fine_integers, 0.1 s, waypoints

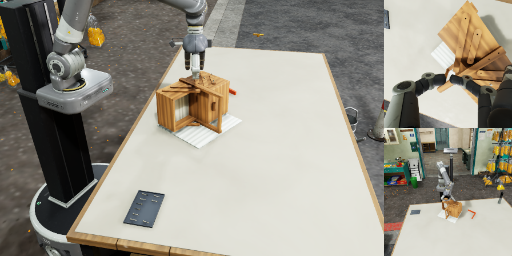R 561 206 253, 9 -15 -98, -49 85 -17, 6, tips 0 -16 158, 30 125 157, 0 13 160, -30 124 157. Base. Camera 1168 -934 855, -40 73 -55, 88 48 0
56085,20584,25285,-7960,29788,-2619,598,0,-1595,15772,3034,12450,15715,0,1333,16035,-3034,12450,15715,0,0,0

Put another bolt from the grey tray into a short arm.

58161,12604,24285,-487,31399,-744,717,0,-1623,15826,3034,12417,15794,0,1321,16042,-3034,12378,15746,0,1,-1
